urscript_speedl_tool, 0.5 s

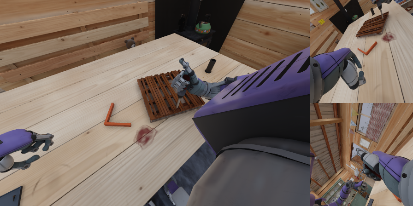R 69 236 244, -65 -29 -70, -65 -28 71, 0, tips 67 94 80, 21 33 68, 5 33 69, -11 32 65. L -340 345 62, 0 100 0, -40 -1 -92, 4, tips 17 -33 106, 18 -61 108, 7 -43 74, -10 -40 66. Base. Head -38 54. Camera 488, 0 81 59, 100 0 0

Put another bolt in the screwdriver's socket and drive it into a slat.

speedl(in_tool([-0.015, -0.005, -0.004, 0.00, 0.00, 0.00]), a=5) # right
rq_move(255) # right
set_thumb([0.000, 0.000, 0.000]) # right
set_index([0.000, 0.000, 0.000]) # right
set_middle([0.000, 0.000, 0.000]) # right
set_ring([0.000, 0.000, 0.000]) # right
speedl(in_tool([0.000, 0.000, 0.000, 0.00, 0.00, 0.00]), a=5) # left
rq_move(245) # left
set_thumb([0.000, 0.000, 0.000]) # left
set_index([0.000, 0.000, 0.000]) # left
set_middle([0.000, 0.000, 0.000]) # left
set_ring([0.000, 0.000, 0.000]) # left
set_base([0.000, 0.000, 0.000])
set_head([0.00, 0.00])
